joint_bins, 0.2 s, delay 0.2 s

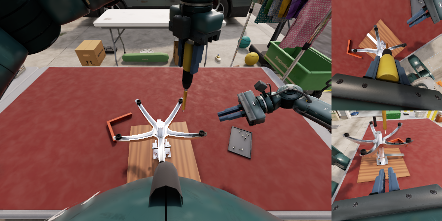R joints 46 62 -58 90 -46 65 -97, 453 -206 199, 0 89 -46, 98 9 16, 10. L joints 108 1 -82 70 -76 103 20, 450 -58 407, -1 0 -100, -79 -61 0, 34. Torso joints 432. Base. Head 0 47. Camera 109 0 600, 68 0 -73, 0 -100 0

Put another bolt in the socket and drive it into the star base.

137 130 117 136 82 131 126 23 133 150 123 151 135 123 178 0 128 128 128 128 128 128
